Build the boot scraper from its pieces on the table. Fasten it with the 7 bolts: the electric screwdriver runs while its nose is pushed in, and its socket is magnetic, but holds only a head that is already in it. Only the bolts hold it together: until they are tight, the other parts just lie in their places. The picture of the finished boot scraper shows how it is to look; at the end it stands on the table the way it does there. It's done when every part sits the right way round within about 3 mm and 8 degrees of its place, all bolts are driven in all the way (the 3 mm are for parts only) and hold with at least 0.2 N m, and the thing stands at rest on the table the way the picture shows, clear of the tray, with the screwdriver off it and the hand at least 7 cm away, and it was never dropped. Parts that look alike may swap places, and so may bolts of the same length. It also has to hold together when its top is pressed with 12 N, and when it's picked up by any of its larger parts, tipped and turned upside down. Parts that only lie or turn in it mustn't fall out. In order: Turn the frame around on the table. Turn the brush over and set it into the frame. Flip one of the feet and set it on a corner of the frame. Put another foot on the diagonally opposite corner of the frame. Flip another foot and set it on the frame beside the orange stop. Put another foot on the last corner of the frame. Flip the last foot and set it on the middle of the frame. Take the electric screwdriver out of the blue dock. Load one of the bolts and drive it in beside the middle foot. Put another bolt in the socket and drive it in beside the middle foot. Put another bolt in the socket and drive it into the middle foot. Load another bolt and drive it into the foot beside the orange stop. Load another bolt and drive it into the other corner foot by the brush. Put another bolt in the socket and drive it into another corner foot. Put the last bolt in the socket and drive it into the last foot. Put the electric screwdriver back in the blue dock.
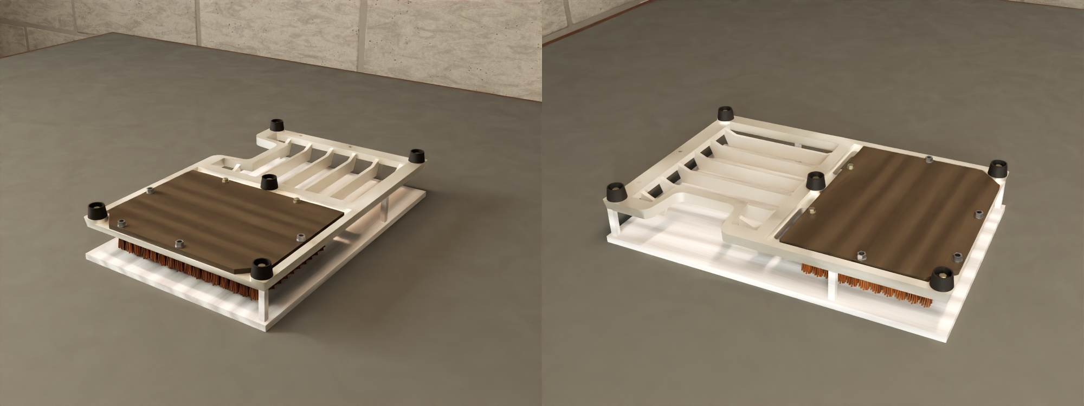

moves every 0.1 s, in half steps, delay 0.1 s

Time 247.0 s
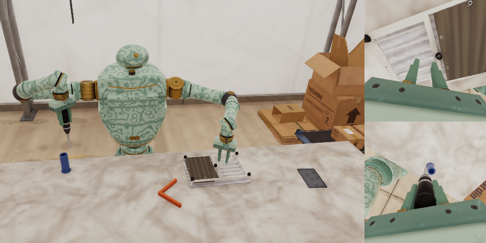C530 R375689560500600500443500418034e317664591 L568740565499600499406499535028e580686637

B500541500
B500545500
B500549500
B500553500
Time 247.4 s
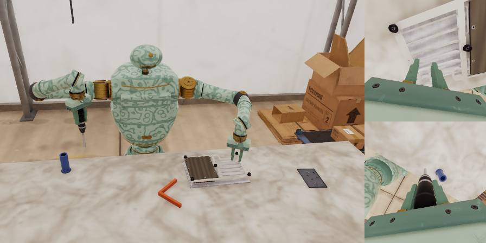C530 R395689564500600500443500418034e336664595 L587740568499600499406499535028e599686640

B500556500
B500558500
B500560499
B500562499
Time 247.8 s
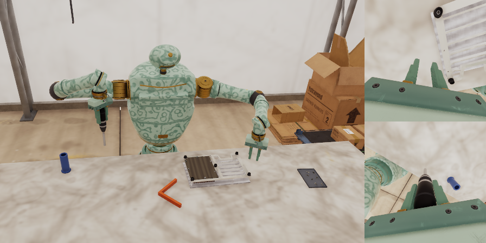C530 R420689568500600500443500418034e361664599 L612740572499600499406499535028e624686644

B500564500
B500565500
B500564500
B500564500
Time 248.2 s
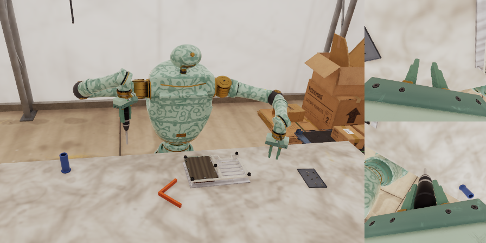C530 R448689573500600500443499418034e389664604 L640741576499600499406499535028e652686649

B500563500
B500562500
B500560500
B500558500
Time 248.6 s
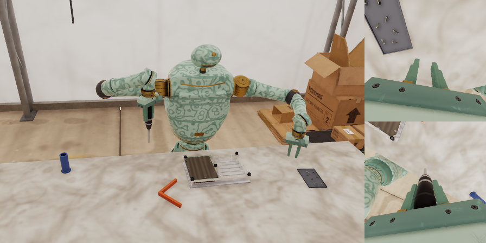C530 R474689577500600500443499418034e416664608 L667741581499600499406499535028e679686653

B500555500
B500551500
B500548500
B500544500
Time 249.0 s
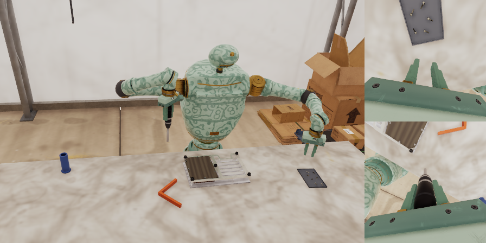C530 R497689581500600500443499418034e438664612 L689740585499600499406499535028e702686657

B500540500
B500535500
B500530500
B500525500
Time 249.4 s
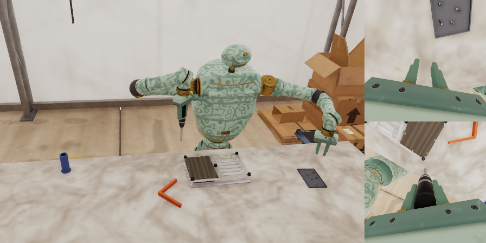C530 R513689584499600500443499418034e454664615 L705741587499600499406499535028e717686660

B500519500
B500513500
B500508500
hold
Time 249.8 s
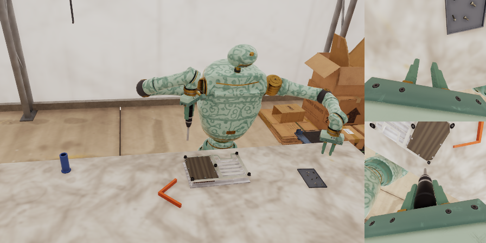C530 R519689585500600500443499418034e460664616 L711740588499600499406499535028e723686661

hold
hold
hold
hold
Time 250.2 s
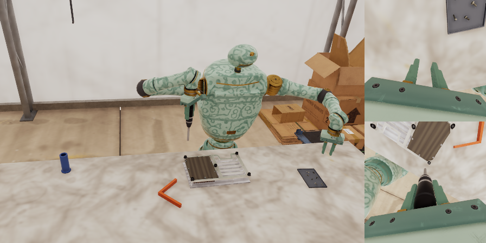C530 R519689585500600500443500418034e460664616 L711740588499600499406499535028e723686661

hold
hold
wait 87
L491500495500492500500
L481504487500480500484
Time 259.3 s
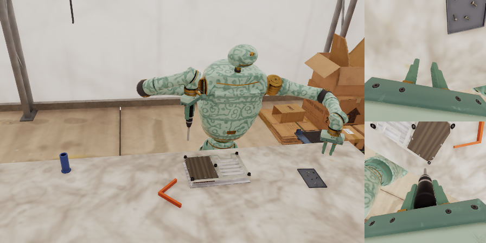C530 R519689585500600500443499418034e460664616 L710741588499600499405499533028e723686660

L463508472500460500500
L446512460500442500500
L433514451502428501500
L425516444502418501500
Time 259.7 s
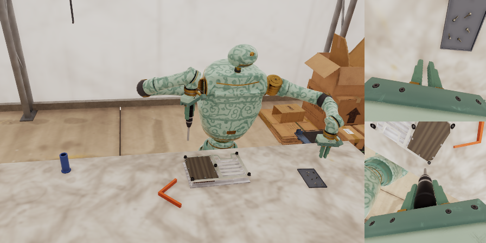C530 R519689585500600500443499418034e460664616 L700743579499600499400499492012e720691650

L421516440501414498500
L423516443501414498500
L429518449500424500500e457524436
L439522457500436500500
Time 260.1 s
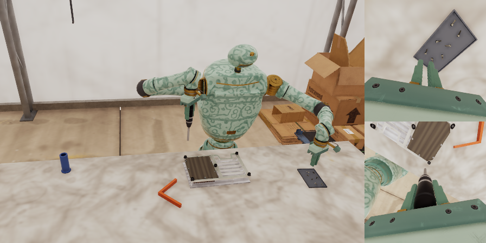C530 R519689584500600500443499418034e460664616 L683747567500600500424500435012e710698634

L458522470500454500500e473508463
L474524482500472500500
L490520492498486499500
L498514499
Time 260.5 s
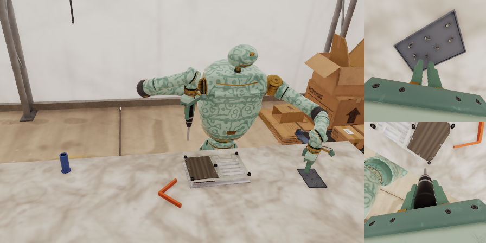C530 R519689584500600500443500418034e460664616 L677752562500600500442500418012e706701628

L499506502
hold
hold
hold
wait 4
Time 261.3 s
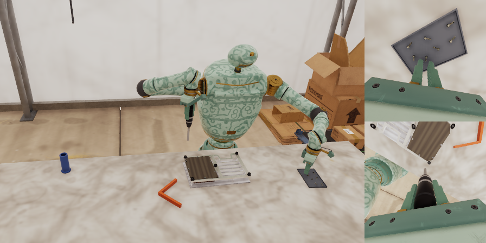C530 R519689585500600500443500418034e460664616 L677753562500600500442500419012e706701629

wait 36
L500502500500498500500
L500508500500492500500
L499514502500490500500
L499516502500492500500e498502499
L500512500
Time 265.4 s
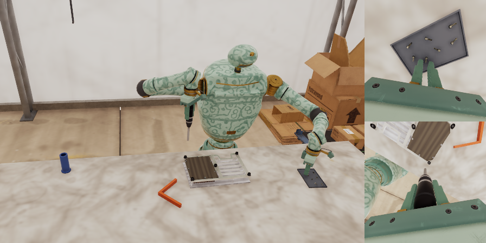C530 R519689585500600500443500418034e460664616 L677756562500600500446500416012e705702629

L500506500
Le503494499
hold
hold
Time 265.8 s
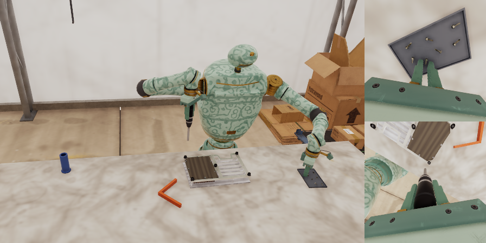C530 R519689585500600500443500418034e460664616 L677757562501600500447500415012e706701629

hold
L499498502500500500488
hold
hold
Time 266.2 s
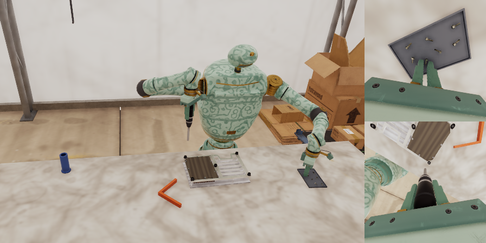C530 R519689585500600500443500418034e460664616 L677757562500600500447500415001e706701629

hold
hold
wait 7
R508498501 L500496500
R519498500 L500492500
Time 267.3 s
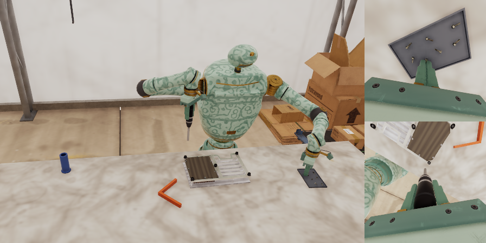C530 R519689584500600500443500418034e461664615 L677757562501600500447500415002e706701628

R541500498 L497484501499502502500
R563502495 L494476504499506504500
R583504493 L483476505495516509500
R598504492 L470478506491530518500
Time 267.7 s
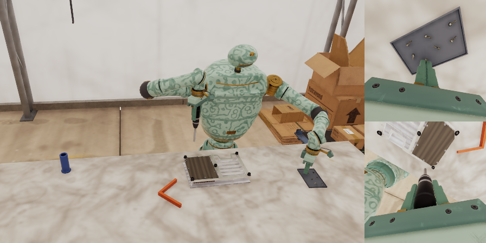C530 R532690583499600500443499418034e468663604 L675753563497600498442497418002e707700629

R605504493 L454482509487544525500
R607504491 L439486510483556530500
R605506491 L434490513480560533500
R605506491 L432490512475562534500
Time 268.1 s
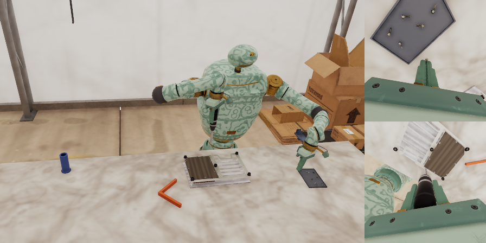C530 R555692581499600500443499418034e487662588 L663750564475596492418474448002e709703634

R605506491 L431490514469562534500
R606504489 L431488514465560534500
R603504490 L434488513461556533500
R603506490e600504476 L434488513457554531500
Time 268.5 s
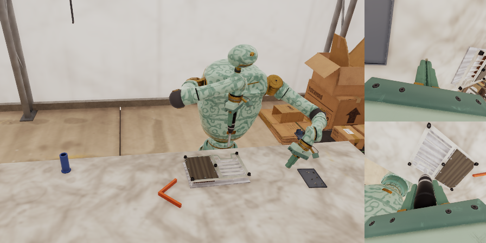C530 R578693578499600500443500418034e509661579 L648748567448584487415447498002e709708639

R605506491 L433488515453552530500
R605504493 L434486513449548529500
R594506493 L434486513446544527500
R577510491 L433486515443542529500
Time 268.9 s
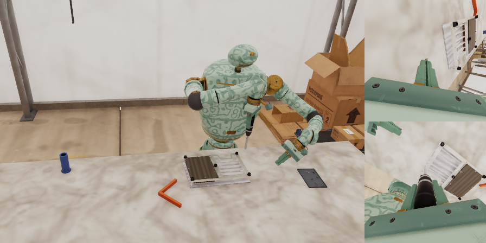C530 R600695576499600500443500418034e530661577 L633745570426565482436440548002e707715643

R553512493 L433484515441538528500
R531514496 L436484513437532527500
R513510498 L436484513436528526500
R504506501 L438484514434524525500
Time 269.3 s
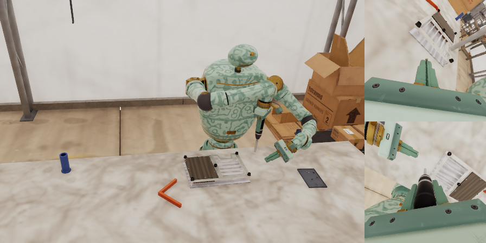C530 R608699575499600500443500418034e538662578 L619742572410539479464462585002e702725648

L444486514439520523500
L453486513446516521500
L465490509460512516500
L479494505476508508500
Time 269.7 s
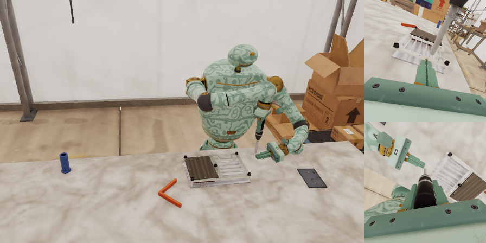C530 R608699575500600500443500418034e538663578 L609739575404517480479495598002e694734651

L490498505488504504500
L497498503
hold
L499498502
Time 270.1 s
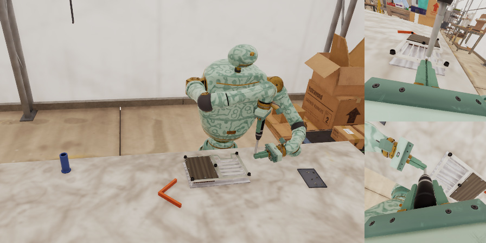C530 R608699575500600500443500418034e538663578 L608739575403514481481499598002e693735651

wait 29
R500498500
R500502500
R499508502
R499508502
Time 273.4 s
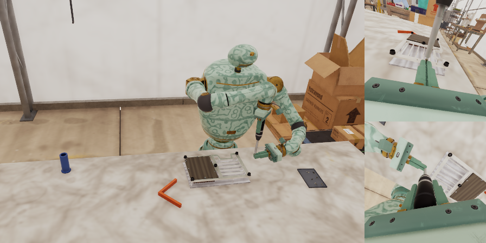C530 R608700575500600500443499418034e538664577 L608739575403514481481499598002e693735651

R499504502500504500500
R499500502500522500500
R499498502500538500500e503514499
R500498500500544500500
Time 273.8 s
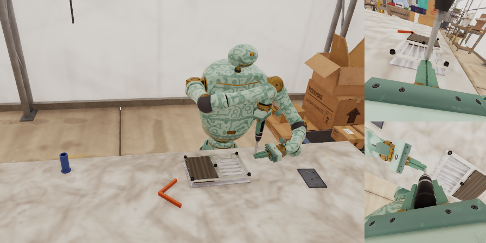C530 R608701575500600500431500428034e538666577 L608739575403514481481499598002e693735651

R501498503500546500500
R501498504500546500500
R499498504500546500500e500498500
R499498502500544500500
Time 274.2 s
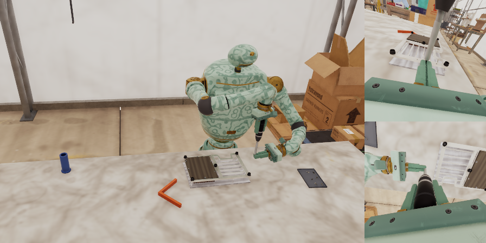C530 R608701575500600500410500456034e538667577 L608739575403514481481499598002e693735651

R500498500500546500500
R500498500500548500500e500498500
R499498502500548500500
R499498502500550500500
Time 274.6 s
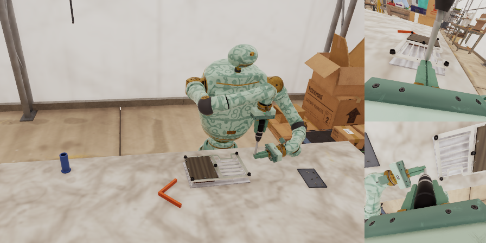C530 R608701575500600500400500491034e538667577 L608739575403514481481499598002e693735651

R499498502500550500500e502498501
R499498502500550500500
R499498502500550500500
R499498502499548502500e503500499
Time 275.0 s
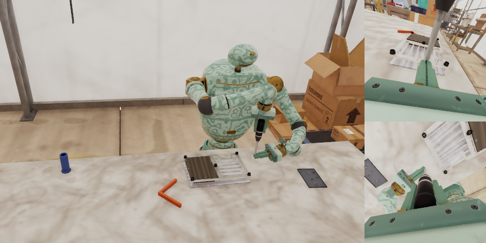C530 R608701575500600500404500529034e539668577 L608739575403514481481499598002e693735651

R500498500499550502500e500492500
R500498500500550500500
R499496502500548500500e497496501
R499498502500546500500
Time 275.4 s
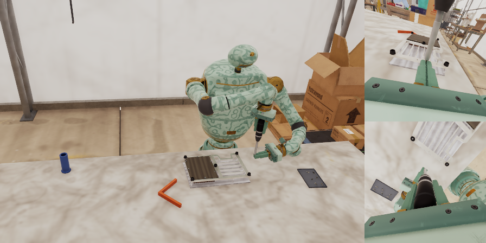C530 R608701575499600501422499562034e539667577 L608739575403514481481499598002e693735651

R499498502500538500500e500498500
R501498503500514500500
R499496502500496500500
hold
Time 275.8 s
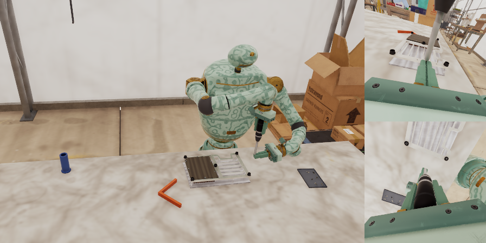C530 R608701576499600500431499573034e539667577 L608739575403514481481499598002e693735651

hold
R499498502500498500500
hold
hold
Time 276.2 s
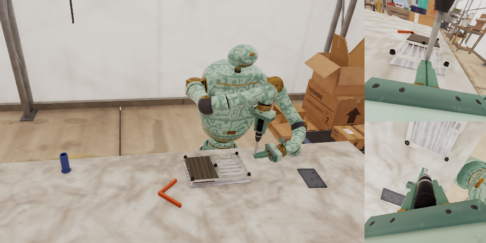C530 R608701576499600500430499572034e539667577 L608739575403514481481499598002e693735651

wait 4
R501496503
R501494503
hold
R499496502
R499500502
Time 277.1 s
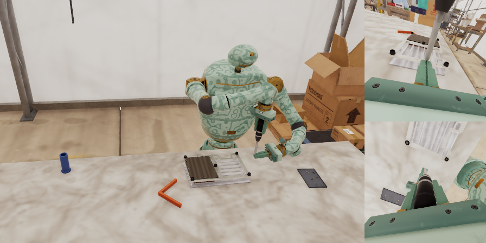C530 R608701576499600500430499572034e539667577 L608739575403514481481499598002e693735651

R499502502500496500500
R498500499500480500500
R498500499500462500500
R499500502500456500500
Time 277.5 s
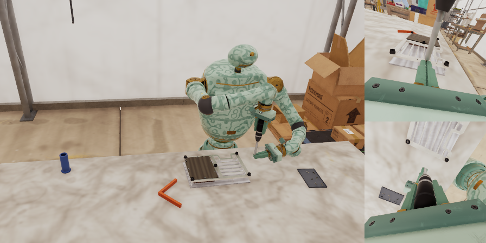C530 R608701575499600501423499564034e538666577 L608739575403514481481499598002e693735651

R503498503500454500500
R501498504500454500500
R499498504501454498500
R497500501501454498500
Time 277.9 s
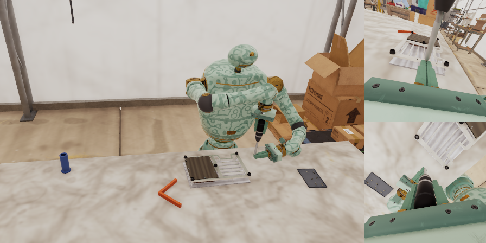C530 R608701576499600500406499534034e538663577 L608739575403514481481499598001e693735651

R500498500503454499500
R501498503500454500500
R501500504500452500500
R499500502501450498500
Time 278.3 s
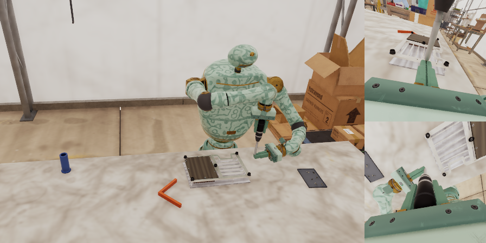C530 R608701575499600500400499498034e537661578 L608739575403514481481499598001e693735651

R499498502501450498500
R499500502501450498500
R499500502500450500500
R499498502500450500500
